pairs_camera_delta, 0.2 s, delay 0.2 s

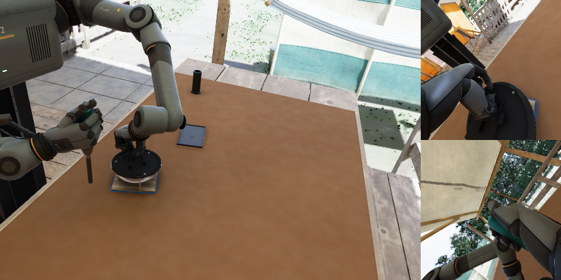R -257 -78 791, 47 -69 54, 86 21 -47, 0, tips 69 94 78, 24 36 85, 6 25 70, -12 22 62. L -245 41 1067, -12 78 61, 72 50 -49, 3, tips 17 -33 107, 25 -60 109, 6 -44 75, -13 -40 66. Base. Camera 1478, 10 -83 -55

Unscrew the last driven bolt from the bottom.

R: position x=+0 y=-1 z=+0 rotation rx=-0.3 ry=-0.1 rz=+0.1 thumb thumb_x=-3 thumb_y=+1 thumb_z=+1 index index_x=+0 index_y=-1 index_z=-6 middle middle_x=+0 middle_y=+1 middle_z=-5 ring ring_x=+0 ring_y=+2 ring_z=-5 | L: position x=-3 y=-3 z=+1 rotation rx=-1.6 ry=+14.1 rz=+9.1 grip=+1 thumb thumb_x=+0 thumb_y=+0 thumb_z=+0 index index_x=+0 index_y=+0 index_z=+0 middle middle_x=+0 middle_y=+0 middle_z=+0 ring ring_x=+0 ring_y=+0 ring_z=-1
